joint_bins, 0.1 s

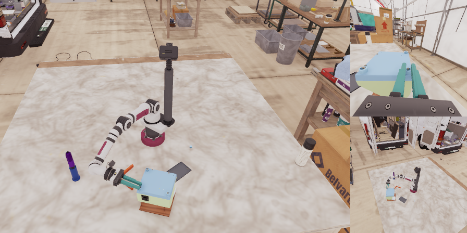R joints -7 71 47 39 116 22, 481 300 216, -29 94 -16, 96 29 0, 13. Camera 1042 869 1292, -65 -43 -63, -57 82 3

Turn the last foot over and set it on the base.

128 124 131 127 127 132 42
